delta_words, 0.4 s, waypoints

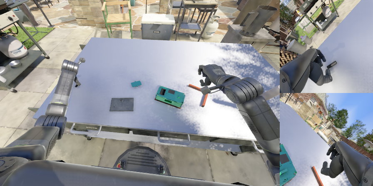R 316 401 384, 5 89 46, -12 -45 88, 12, tips 17 27 107, 17 66 108, 6 43 74, -10 40 66, -21 39 59. L -464 561 478, -1 100 -1, 94 0 -35, 16, tips 17 -25 107, 18 -69 107, 7 -43 74, -10 -40 66, -22 -39 59. Base. Head 6 51. Camera 587, -1 81 58, 100 1 0

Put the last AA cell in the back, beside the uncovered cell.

R right 0 tipaway 0 close 1t500499500i500500500m500500500r500500500l500500500 L left 6 down 27 ccw 1 close 1t500500500i500500500m500500500r500500500l500500499 B500500500 E499500
